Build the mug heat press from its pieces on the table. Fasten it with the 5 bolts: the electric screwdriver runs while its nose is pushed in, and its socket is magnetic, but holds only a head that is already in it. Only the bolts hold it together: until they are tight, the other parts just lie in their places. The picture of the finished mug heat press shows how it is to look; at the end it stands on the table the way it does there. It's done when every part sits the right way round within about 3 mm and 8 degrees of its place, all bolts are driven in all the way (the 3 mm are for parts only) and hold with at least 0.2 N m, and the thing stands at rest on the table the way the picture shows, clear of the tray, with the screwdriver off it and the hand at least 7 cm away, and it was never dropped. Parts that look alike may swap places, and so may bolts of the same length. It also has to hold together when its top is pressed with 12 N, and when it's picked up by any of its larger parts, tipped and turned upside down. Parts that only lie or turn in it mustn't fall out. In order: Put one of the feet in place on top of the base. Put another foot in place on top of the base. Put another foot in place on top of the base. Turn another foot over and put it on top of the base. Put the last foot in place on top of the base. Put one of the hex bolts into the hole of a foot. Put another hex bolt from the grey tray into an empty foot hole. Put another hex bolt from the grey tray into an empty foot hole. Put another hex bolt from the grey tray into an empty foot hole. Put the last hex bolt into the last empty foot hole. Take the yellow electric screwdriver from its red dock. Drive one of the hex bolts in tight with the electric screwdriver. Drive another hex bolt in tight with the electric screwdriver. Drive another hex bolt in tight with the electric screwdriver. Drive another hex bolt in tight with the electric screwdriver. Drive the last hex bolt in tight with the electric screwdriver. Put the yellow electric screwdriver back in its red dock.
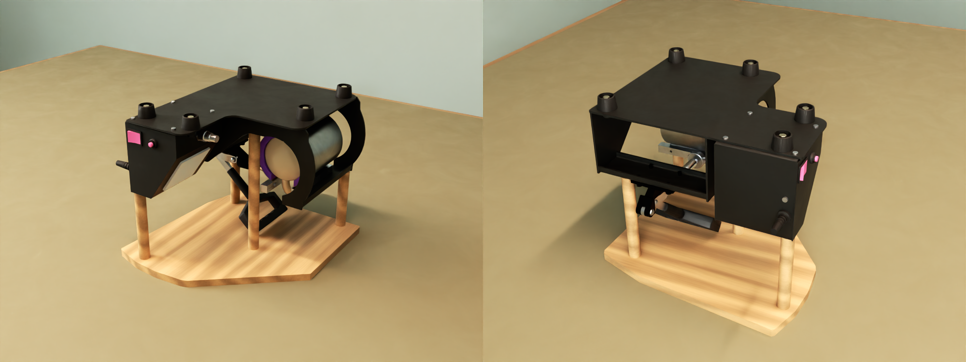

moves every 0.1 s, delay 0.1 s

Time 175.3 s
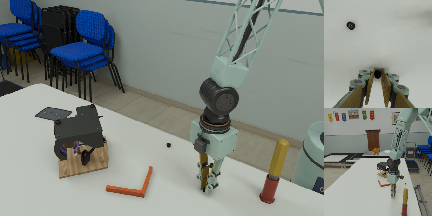C530 R537669416500600500558500419016e581475428

hold
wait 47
R500498500
R499489499
R498478497499501499500
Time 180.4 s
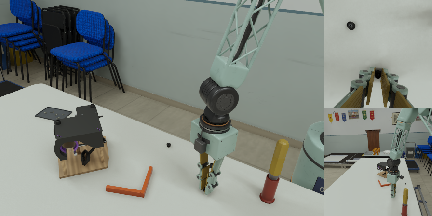C530 R537667416499600500558500419015e582474429

R494467491497503494500
R488461483494505489500
R485462476490509483500
R484466472486512479500
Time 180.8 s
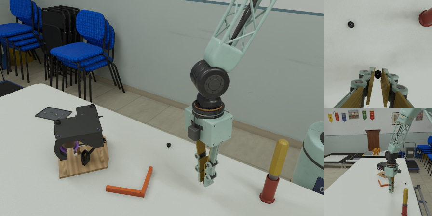C530 R533652410512599493551488415015e587470432

R483470471483513477500
R483472472482513477500
R483472473482513477500
R483472474482514477500
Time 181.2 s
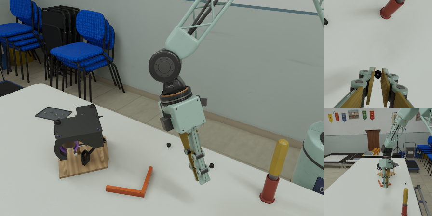C530 R526638398538588470526459413015e574479437

R483472474482514476500
R484472474482514476500
R484472474482514476500
R485472474482515476500
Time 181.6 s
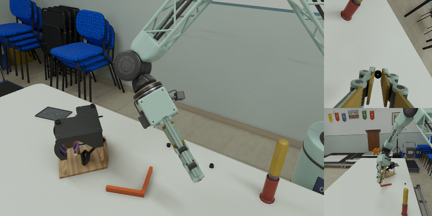C530 R520626387554565446494439421015e559491441

R484471475481515476500
R484470475481515476500
R484470476482515477500
R484471475482515477500
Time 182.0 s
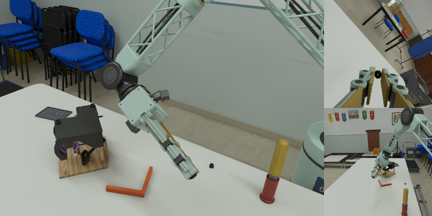C530 R513613376557533424458432440015e549502445

R483471475482515476500
R482471474482515476500
R481470473483515477500
R481469472484514478500
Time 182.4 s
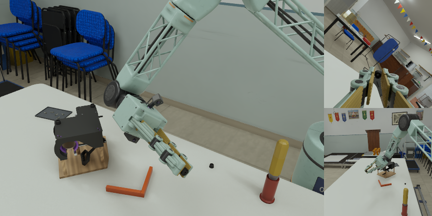C530 R506600364545498411428440465015e542511445

R480472471487511483500
R480478471491508488500
R483486476495505493500
R488494483
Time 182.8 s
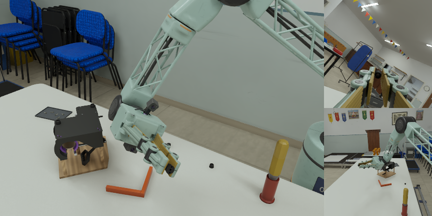C530 R498590353534480408415451479015e540514438

R494499491
R498500497499502499500
hold
hold
